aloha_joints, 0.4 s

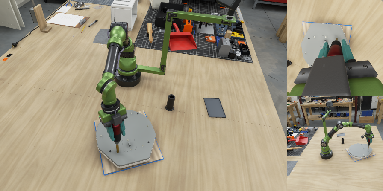R joints -4 37 2 67 -12 75 -60, 557 91 187, 20 18 -96, 67 -74 0, 37. Camera 1027 251 896, -70 -10 -70, -18 98 5
[-0.076, 0.647, 0.040, 1.171, -0.211, 1.308, -1.052, 0.39]

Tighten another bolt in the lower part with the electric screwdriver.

[-0.008, 0.550, 0.038, 1.226, -0.224, 1.381, -1.139, 0.29]
